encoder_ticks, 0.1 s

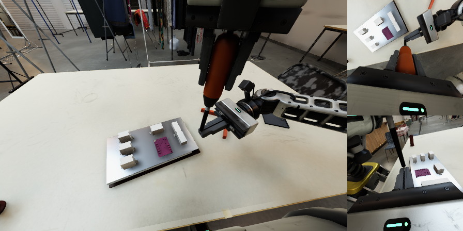R joints 60 75 -76 120 -22 59 -95, 295 -123 149, -25 95 -21, 97 26 0, 2. L joints 123 -7 -79 81 -58 101 -115, 291 -112 310, 0 1 -100, -48 -88 -1, 34. Torso joints 297. Base. Head -8 46. Camera 120 -12 411, 69 -10 -72, -15 -99 0
2725,2906,1178,3413,1793,2714,971,2,3448,1973,1155,2966,1389,3200,743,34,297,0,0,2048,1953,2572

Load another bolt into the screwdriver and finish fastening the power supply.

2724,2906,1177,3414,1792,2714,969,0,3450,1973,1156,2966,1387,3201,744,0,297,0,0,2048,1953,2572
